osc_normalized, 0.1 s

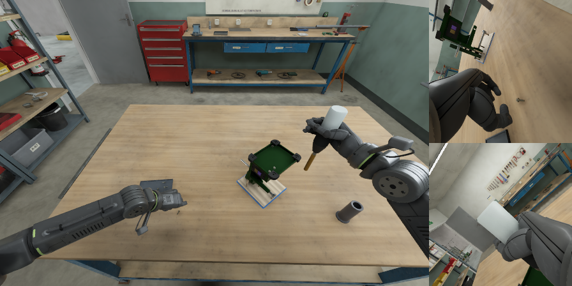R 486 -248 400, 42 91 0, 91 -42 1, 0, tips 15 42 99, 17 45 104, 4 37 100, -11 41 103, -24 65 92. L 428 151 52, 29 10 -95, -28 96 2, 10, tips 15 -23 90, 15 -56 92, 6 -37 62, -8 -34 55, -18 -33 50. Base. Camera 135 0 669, 72 0 -69, 0 -100 0

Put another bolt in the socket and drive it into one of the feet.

[0.000, 0.000, 0.000, 0.000, 0.000, 0.000, 1.00, 0.000, 0.000, 0.000, 0.000, 0.000, 0.000, 0.000, 0.000, 0.000, 0.000, 0.000, 0.000, 0.000, 0.000, 0.000, -0.004, 0.004, -0.004, -0.025, -0.004, 0.109, 0.74, 0.000, 0.000, 0.000, 0.000, 0.000, 0.000, 0.000, 0.000, 0.000, 0.000, 0.000, 0.000, 0.000, 0.000, 0.000, 0.000, 0.000, 0.000]
